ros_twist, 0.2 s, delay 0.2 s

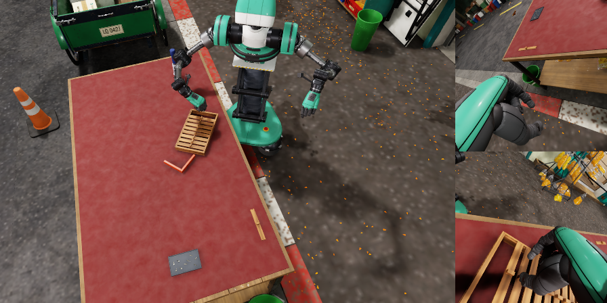R 495 -252 115, 1 3 -100, 9 100 3, 14, tips 15 26 125, 15 67 125, 6 44 75, -10 40 66, -21 39 59. L 541 350 261, 0 -1 -100, -96 26 0, 14, tips 15 -26 124, 15 -67 126, 6 -43 75, -10 -40 66, -21 -39 59. Base. Camera 1740 209 1579, -55 -13 -83, -21 98 -2

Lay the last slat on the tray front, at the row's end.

right_twist: {linear: {x: -0.002, y: 0.002, z: 0.000}, angular: {x: 0.00, y: 0.00, z: 0.00}}
right_gripper: {position: 0.015}
right_thumb: {thumb_x: 0.000, thumb_y: 0.000, thumb_z: 0.000}
right_index: {index_x: 0.000, index_y: 0.000, index_z: 0.000}
right_middle: {middle_x: 0.000, middle_y: 0.000, middle_z: 0.000}
right_ring: {ring_x: 0.000, ring_y: 0.000, ring_z: 0.000}
right_little: {little_x: 0.000, little_y: 0.000, little_z: 0.000}
left_twist: {linear: {x: 0.000, y: 0.000, z: 0.000}, angular: {x: 0.00, y: 0.00, z: 0.00}}
left_gripper: {position: 0.014}
left_thumb: {thumb_x: 0.000, thumb_y: 0.000, thumb_z: 0.000}
left_index: {index_x: 0.000, index_y: 0.000, index_z: 0.000}
left_middle: {middle_x: 0.000, middle_y: 0.000, middle_z: 0.000}
left_ring: {ring_x: 0.000, ring_y: 0.000, ring_z: 0.000}
left_little: {little_x: 0.000, little_y: 0.000, little_z: 0.000}
cmd_vel: {linear: {x: 0.048, y: 0.030}, angular: {z: 0.00}}
